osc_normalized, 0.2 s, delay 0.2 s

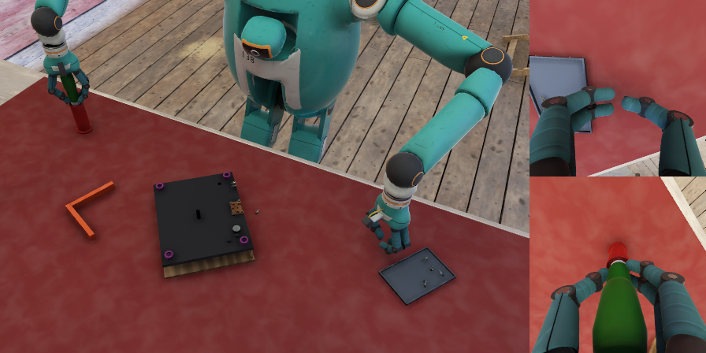R 383 -496 120, -2 0 -100, -74 67 1, 19, tips 0 -19 145, 12 19 146, -12 17 146. L 416 450 32, 0 0 -100, -57 -82 0, 8, tips 0 13 129, 12 -12 131, -12 -12 131. Base. Camera 1147 494 918, -64 -31 -70, -44 90 1

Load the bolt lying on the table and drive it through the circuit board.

[0.000, 0.000, 0.000, 0.000, 0.000, 0.000, 0.93, 0.000, 0.000, 0.000, 0.000, 0.000, 0.000, 0.000, 0.000, 0.000, 0.023, -0.232, 0.012, 0.002, -0.001, 0.531, 0.86, 0.000, 0.000, 0.000, 0.000, 0.000, 0.000, 0.000, 0.000, 0.000, 0.000, 0.000, 0.000]
